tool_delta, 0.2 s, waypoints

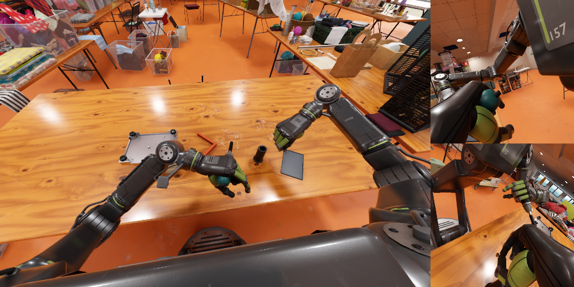R 252 445 320, -16 98 -15, -86 -21 -47, 0, tips 19 40 106, 19 54 107, 7 43 68, -10 41 60, -21 40 55. L 66 402 143, 58 71 -40, -79 62 -4, 20, tips 15 -22 124, 15 -71 125, 6 -43 74, -10 -37 71, -22 -33 68. Base. Head -8 52. Camera 610, 0 79 62, 100 0 0

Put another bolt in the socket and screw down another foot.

R480538482492505506500t501506497i501495497m500500500r500500500l500500500 L500500499500499500499t499500500i500500500m500500498r499495488l501494484 B500500500
